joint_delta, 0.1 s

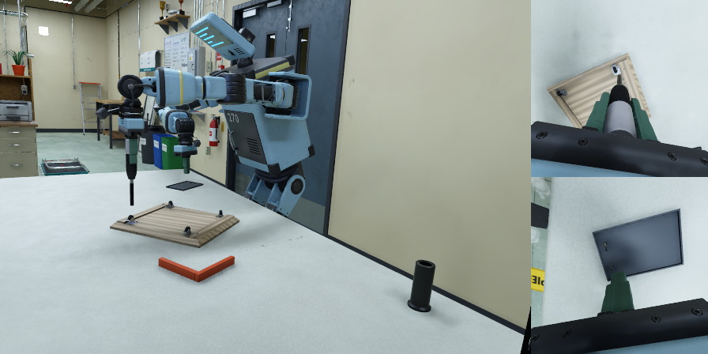R joints 87 46 -98 135 -119 80 -27, 289 -148 61, -3 8 -100, 88 48 1, 0. L joints 114 28 -98 40 97 -87 12, 665 345 215, -1 0 -100, 0 -100 0, 31. Torso joints 448. Base. Camera 966 1506 419, -55 -81 -20, -83 55 6

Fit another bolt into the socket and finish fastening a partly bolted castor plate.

R495488476506461539517500 L501500499502498500503469 B500500500
